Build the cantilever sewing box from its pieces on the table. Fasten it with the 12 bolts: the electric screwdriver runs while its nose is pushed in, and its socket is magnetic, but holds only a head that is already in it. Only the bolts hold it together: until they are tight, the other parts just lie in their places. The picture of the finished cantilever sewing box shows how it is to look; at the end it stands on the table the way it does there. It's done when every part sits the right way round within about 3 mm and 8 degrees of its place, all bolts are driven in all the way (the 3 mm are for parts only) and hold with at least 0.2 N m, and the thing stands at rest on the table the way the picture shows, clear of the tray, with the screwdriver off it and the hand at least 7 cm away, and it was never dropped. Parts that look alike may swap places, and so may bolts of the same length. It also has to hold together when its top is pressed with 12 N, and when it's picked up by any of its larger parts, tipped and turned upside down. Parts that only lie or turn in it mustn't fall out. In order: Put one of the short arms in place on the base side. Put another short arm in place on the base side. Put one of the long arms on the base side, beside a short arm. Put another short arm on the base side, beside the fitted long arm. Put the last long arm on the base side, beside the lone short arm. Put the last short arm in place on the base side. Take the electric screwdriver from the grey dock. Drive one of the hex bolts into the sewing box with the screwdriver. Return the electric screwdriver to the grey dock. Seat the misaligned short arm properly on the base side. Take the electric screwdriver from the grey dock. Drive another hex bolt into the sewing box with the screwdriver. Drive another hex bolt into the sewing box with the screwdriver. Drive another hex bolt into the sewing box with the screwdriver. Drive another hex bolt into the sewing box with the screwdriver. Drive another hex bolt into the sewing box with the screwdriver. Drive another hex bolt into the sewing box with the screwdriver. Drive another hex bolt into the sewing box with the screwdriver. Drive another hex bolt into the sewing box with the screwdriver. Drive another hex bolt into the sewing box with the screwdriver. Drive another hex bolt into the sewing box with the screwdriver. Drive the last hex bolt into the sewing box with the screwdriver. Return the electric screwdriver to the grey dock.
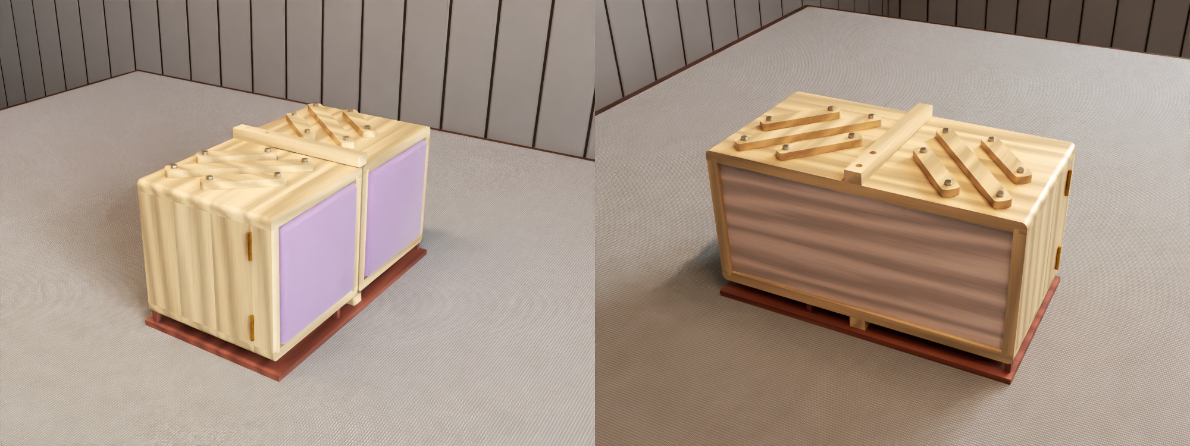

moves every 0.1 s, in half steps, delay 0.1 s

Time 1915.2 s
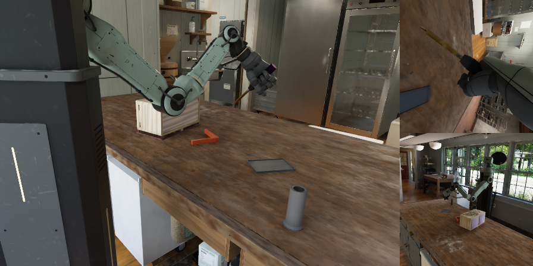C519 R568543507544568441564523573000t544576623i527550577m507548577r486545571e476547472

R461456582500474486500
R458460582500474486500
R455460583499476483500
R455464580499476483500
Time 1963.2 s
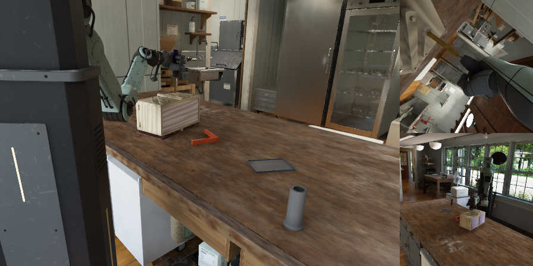C519 R489528598599508512487506599000t544576623i527550577m507548577r487545571e427559487

hold
Ri501507494
hold
Rm500503497
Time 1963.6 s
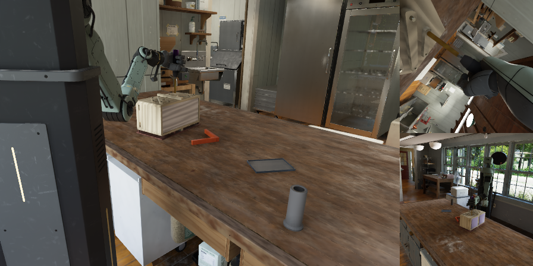C519 R489528598599508512487506599000t544576623i527550577m507548577r487545571e427559487

hold
hold
hold
hold
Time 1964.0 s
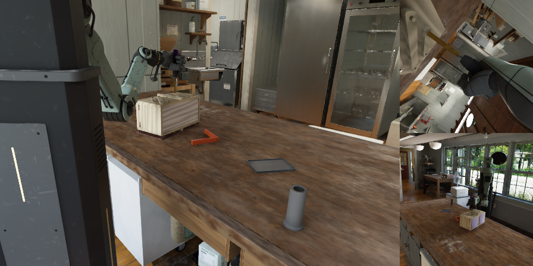C519 R489528598599508512487506599000t544576623i527550577m507548577r487545571e427559487

R500504500i502507494
R497500501
hold
R500506500
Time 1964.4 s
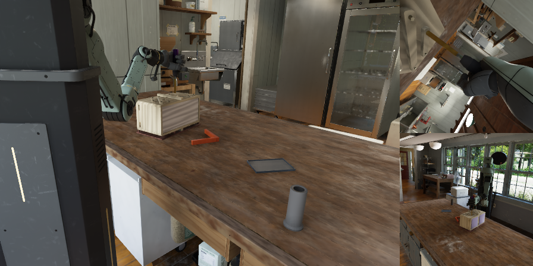C519 R489527598599508512487506599000t544576623i528550577m507548577r487545571e427559487

R502510501
R503514502
Ri500507494
R503508499r500501497
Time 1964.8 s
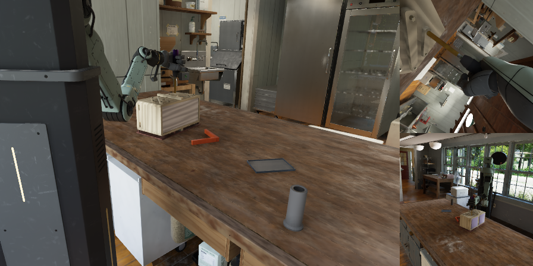C519 R489528598599508513487506599000t544576623i528550577m507549578r487546571e427559487

R500504500
R500502500
R500502500
R500504500m499503497
